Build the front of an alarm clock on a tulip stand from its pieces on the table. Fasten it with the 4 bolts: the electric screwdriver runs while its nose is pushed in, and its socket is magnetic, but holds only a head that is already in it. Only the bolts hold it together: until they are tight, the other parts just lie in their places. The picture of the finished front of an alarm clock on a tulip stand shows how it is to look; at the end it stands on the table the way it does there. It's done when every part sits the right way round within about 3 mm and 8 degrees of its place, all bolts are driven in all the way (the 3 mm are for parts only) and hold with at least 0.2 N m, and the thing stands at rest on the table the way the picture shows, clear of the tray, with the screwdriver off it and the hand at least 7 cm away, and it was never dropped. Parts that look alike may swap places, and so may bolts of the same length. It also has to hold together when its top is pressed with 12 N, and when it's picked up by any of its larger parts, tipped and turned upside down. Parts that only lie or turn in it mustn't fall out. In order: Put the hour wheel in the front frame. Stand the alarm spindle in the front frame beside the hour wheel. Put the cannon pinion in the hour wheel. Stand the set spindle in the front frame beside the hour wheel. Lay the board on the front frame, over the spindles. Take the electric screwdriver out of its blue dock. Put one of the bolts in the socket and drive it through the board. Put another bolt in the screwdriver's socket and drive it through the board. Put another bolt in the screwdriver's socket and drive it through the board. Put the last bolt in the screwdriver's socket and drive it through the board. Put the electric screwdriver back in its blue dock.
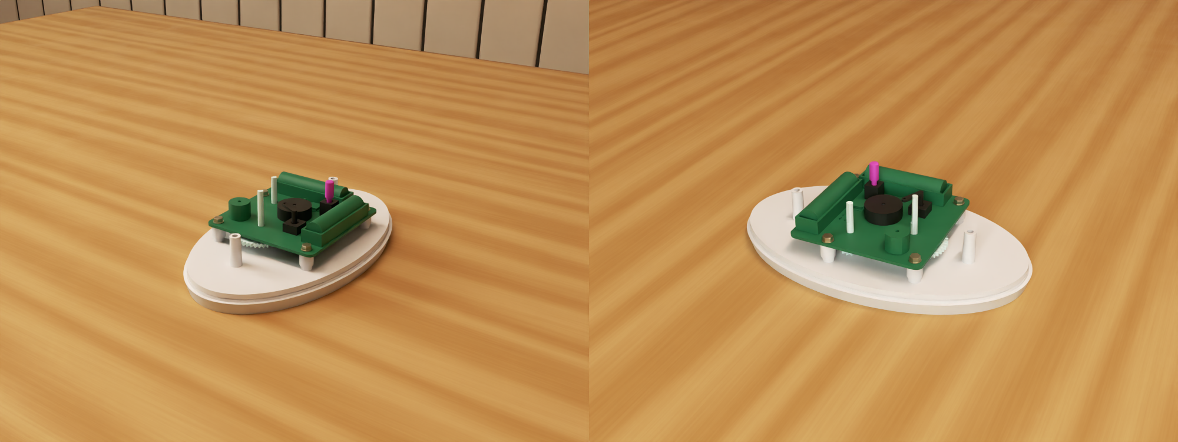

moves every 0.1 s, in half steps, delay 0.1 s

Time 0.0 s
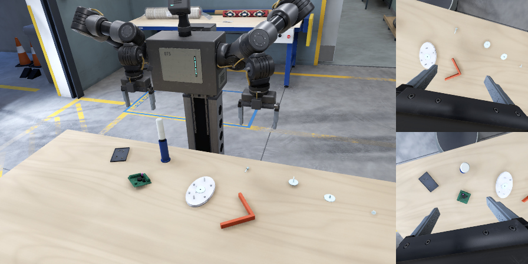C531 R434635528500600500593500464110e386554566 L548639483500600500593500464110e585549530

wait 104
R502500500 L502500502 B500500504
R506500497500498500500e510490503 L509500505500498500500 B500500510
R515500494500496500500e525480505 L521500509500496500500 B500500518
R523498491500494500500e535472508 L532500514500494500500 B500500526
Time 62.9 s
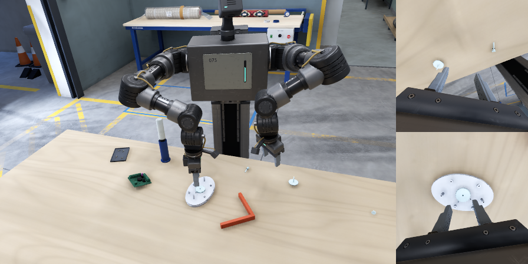C531 R485699486500600500498500400048e433604505 L561691499521593530443487581060e596591484

R435452541 L415542545527460459500
R429456545e427460539 L419540542523464458500e349562518
R427456546 L427540538520468460500
R429458547e433454547 L445538528513478469500
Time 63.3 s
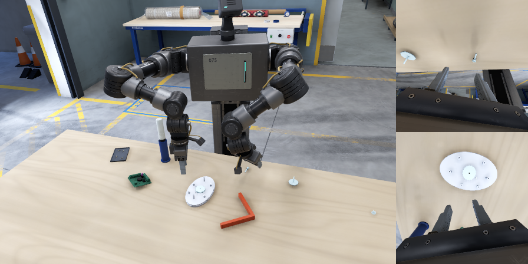C531 R471689495500600499498499400048e418596513 L544700507536577553421495561060e565605487

R433460545e440448550 L466534518508486481500
R444464538 L485522508503492490500
R454472531 L498514504
R468480521 L500506498500500500500
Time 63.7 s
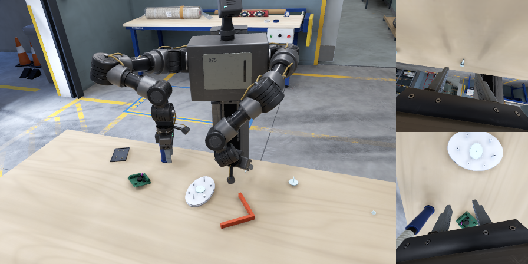C531 R459682503500600499499499400048e407588523 L539705510539571559416501555060e555613491

R481488512
R491496505 L500500500
hold
hold
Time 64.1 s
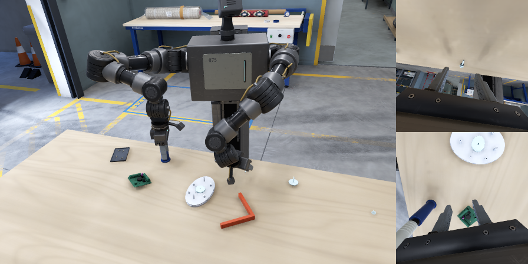C531 R456681505500600500498500400048e404587526 L539705510539571559416501555060e555613492

hold
hold
hold
hold
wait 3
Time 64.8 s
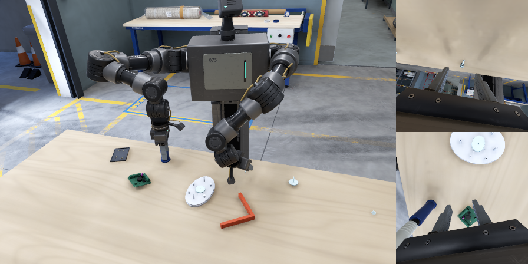C531 R456681505500600500498500400048e404587526 L539705510539571559416501555060e555613492

hold
hold
hold
hold
L500500500
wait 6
L502502502500500500460
L505510509500500500460
L509518513500500500460
L512524517
L512526515500500500471
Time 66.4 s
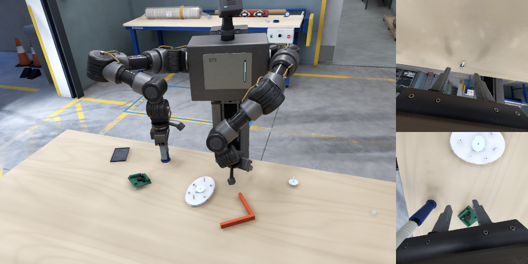C531 R456681505500600500498500400048e404587526 L540708512539571559416501555038e557616491

L509524513
L505520509
L502516504
L502510500
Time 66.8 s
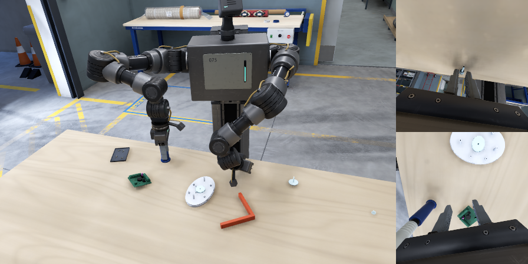C531 R456681505500600500498500400048e404587526 L542712514539571559416501555016e558619491

L500506500
L500504500
hold
hold
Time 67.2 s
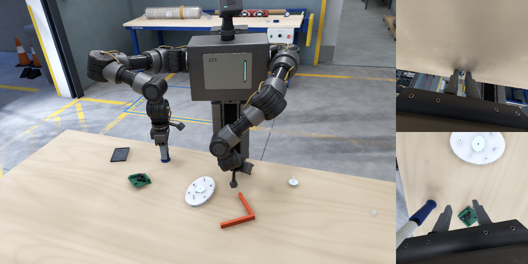C531 R456681505500600500498500400048e404587526 L542714514539571559416501555016e557620491

L500502502500500500484
hold
hold
L502502500
hold
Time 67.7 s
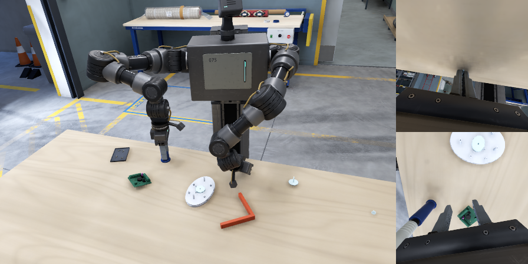C531 R456681505500600500498500400048e404587526 L542714514539571559416501555002e557620491

hold
hold
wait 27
L502500500
L502488500500500504500
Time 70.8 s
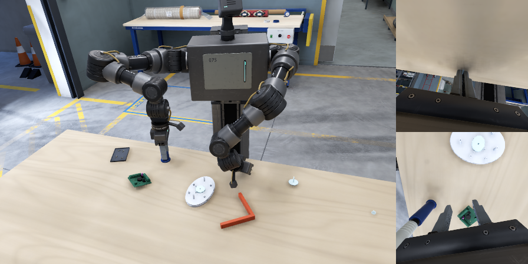C531 R456681505500600500498500400048e404587526 L542714514539571559416500555003e557620491

L500476500499500508500
L496468498496502520500
L490466497494506534500
L487468495491508547500e602454471
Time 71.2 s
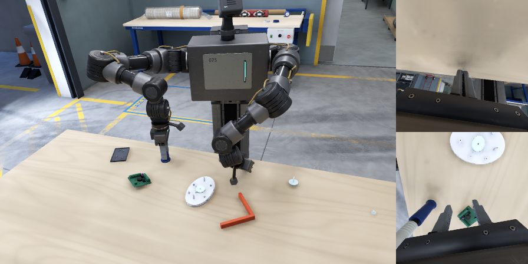C531 R456681505500600500498500400048e404587526 L542709514533575557417494556003e568614487

Re502496498 L485474492488510557500
L483478492483510563500
L481480490479512564500
L483492492475514562500
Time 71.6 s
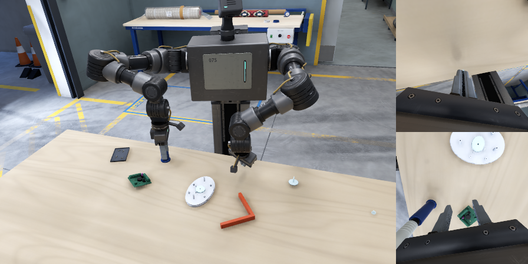C531 R456681505500600500498500400048e404587525 L538704512504588547430469564003e591607483

L481494490474514560500
L481498490470514557500
L483500490466514557500
L485504490462514554500
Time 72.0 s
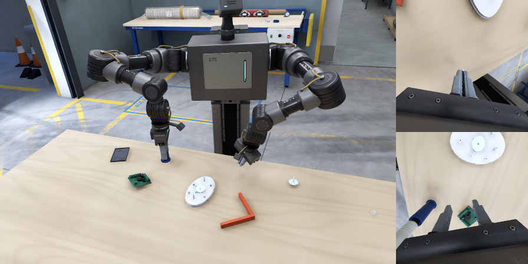C531 R456681505500600500498500400048e404587526 L535702511474591533450459576003e607609484

L485506488458514552500
L483512488454514549500
L483518488453512547500
L487522491453508543500
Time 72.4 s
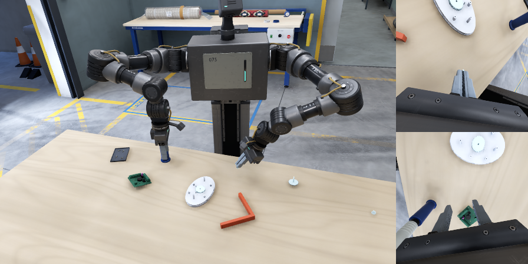C531 R456681505500600500498500400048e404587526 L531704508441580509476472593003e630626491

L491524491456506539500
L493524493463504530500
L495524493472502521500
L496520498483502512500
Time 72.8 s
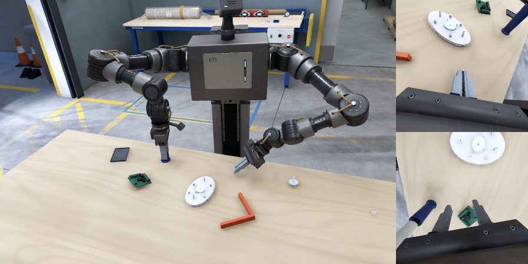C531 R456681505500600500498500400048e404587526 L529708506423563491484495599003e642643503

R498500500 L498518498
L500510500498500502500
L500506502
hold
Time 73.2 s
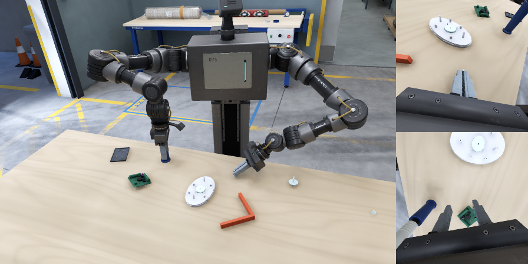C531 R456681505500600500498500400048e404587526 L528711506420559487484500599003e643646505

L500502502500500500527
hold
hold
hold
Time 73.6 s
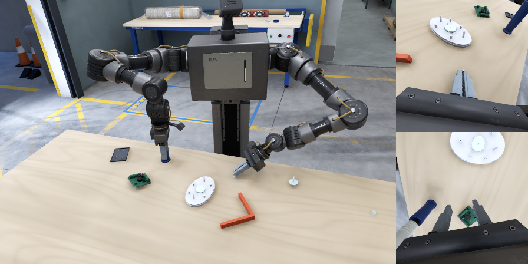C531 R456681505500600500498500400048e404587526 L529711506420559487484500599014e643647505

hold
hold
hold
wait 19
L500492502505500494500
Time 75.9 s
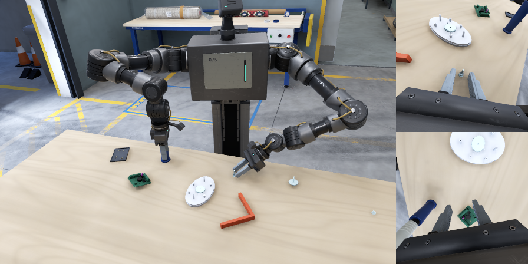C531 R456681505500600500498500400048e404587526 L528711506420559487484500599030e643647505

L503484506511498487500
L505478513522496478500e465434450
L508478517534494467500
L512480519541492456500
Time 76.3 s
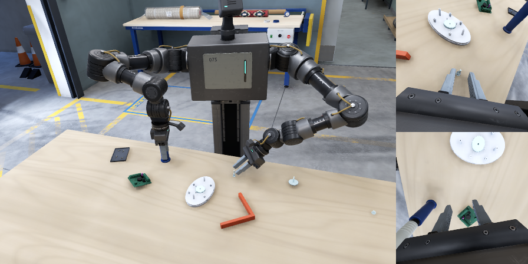C531 R456681505500600500498500400048e404587526 L529708508430571495481488597030e636635496

L516484522542490448500
L520492522540486444500
L522498522539484440500
L524502523537482438500
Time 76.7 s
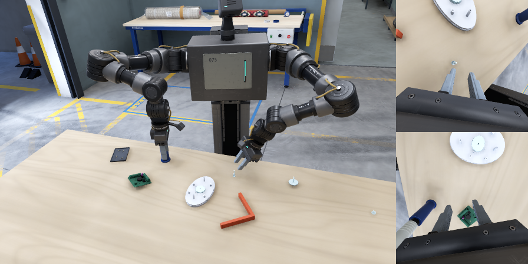C531 R456681505500600500498500400048e404587526 L533706513460590514464471589030e614615485

L522504524533482437500
L522508524529480435500
L520514522525482434500e371484500
L520520522521482434500
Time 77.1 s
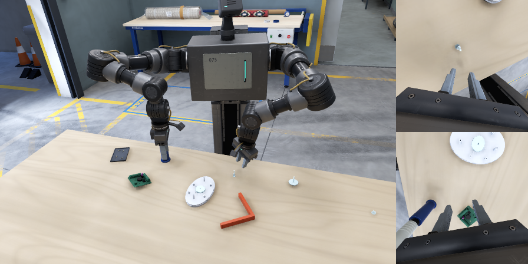C531 R456681505500600500498500400048e404587526 L537707517499595531440475576030e589609483

L520524522517482435500
L516524520512486443500
L512522515509488453500
L509514511505492468500
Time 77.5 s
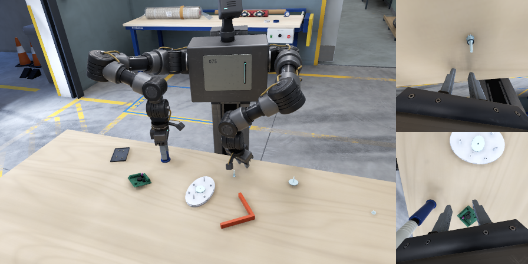C531 R456681505500600500498500400048e404587526 L541712521532585541426495567030e567614487

L505508507504496482500
hold
hold
hold
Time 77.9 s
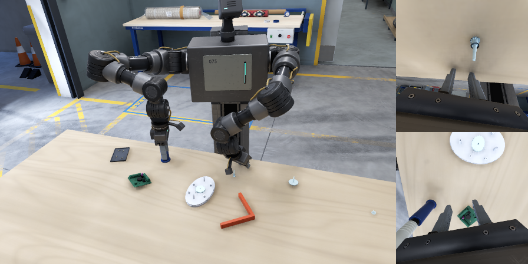C531 R456681505500600500498500400048e404587526 L541713522538582543424500566030e563616488

hold
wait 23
L494498501498492500500
L487494505496480502500
L477494508496466502500
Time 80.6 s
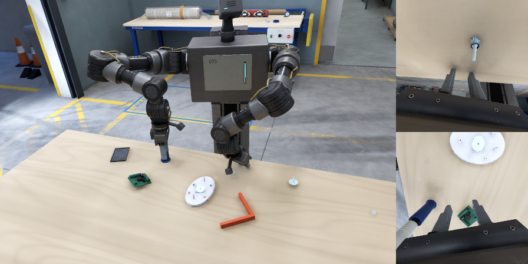C531 R456681505500600500498500400048e404587526 L540713522536582544422501563030e565616488

L469498511496454502500
L463502512498444502500
L460504514500440502500
L461502512502440502500
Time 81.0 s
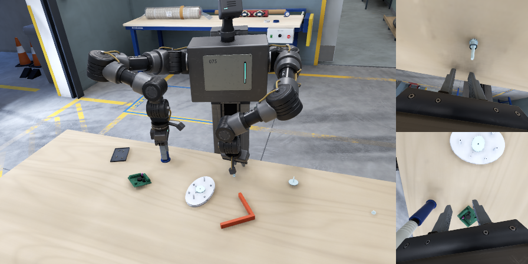C531 R456681505500600500498500400048e404587526 L534713524519584551406501533030e575621485

L461502512502442500500
L467502511504450500500
L473502507506460501500
L483502504504474500500
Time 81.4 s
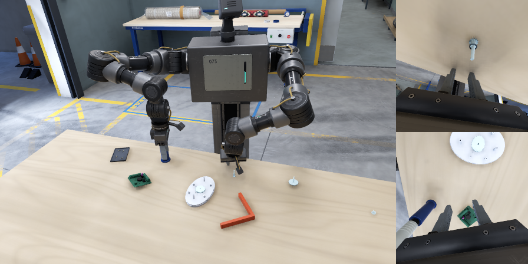C531 R456681505500600500498500400048e404587526 L526713526498583556400501495030e585629485

L492502503502486500500
hold
hold
hold
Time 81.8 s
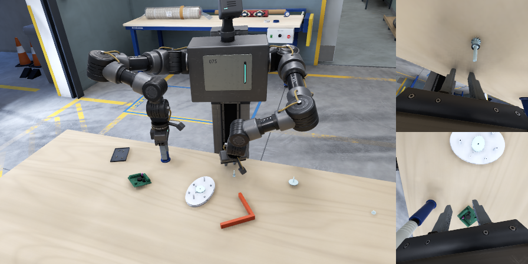C531 R456681505500600500498500400048e404587526 L525713527492582557401501486030e587630485

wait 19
L500498496496502500490
L504492484486504499500
L507486471476506497500
L509484457468508497500
